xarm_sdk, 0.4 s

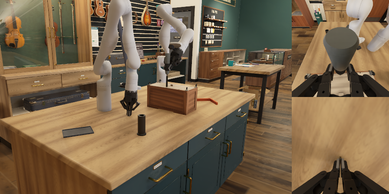R 281 -320 26, -8 -4 -100, 89 44 -9, 3. L 387 -60 296, -1 -77 -64, -100 1 1, 30. Camera 1226 -1304 464, -62 75 -24, 77 64 1
right.set_servo_cartesian([280.6, -320.3, 25.8, -174.6, 0.0, 116.4])
right.set_gripper_position(27)
left.set_servo_cartesian([386.8, -59.8, 296.4, 179.4, -50.4, -89.8])
left.set_gripper_position(299)

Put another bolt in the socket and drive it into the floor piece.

right.set_servo_cartesian([280.8, -320.3, 25.3, -174.5, 0.0, 116.5])
right.set_gripper_position(35)
left.set_servo_cartesian([386.8, -59.8, 295.5, 179.4, -49.9, -89.8])
left.set_gripper_position(0)
